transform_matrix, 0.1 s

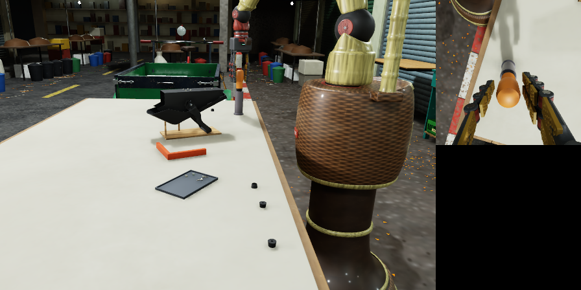R 405 -396 176, 0 0 -100, 91 41 0, 52. Base. Camera 461 1291 400, 2 -95 -31, -100 -3 1
matrix: -0.407 0.913 -0.004 0.405 0.913 0.407 0.004 -0.396 0.005 -0.002 -1.000 0.176; gripper: 0.052
base: 0.000 0.000 0.000

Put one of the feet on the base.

matrix: -0.407 0.913 -0.004 0.406 0.913 0.407 0.004 -0.397 0.006 -0.002 -1.000 0.188
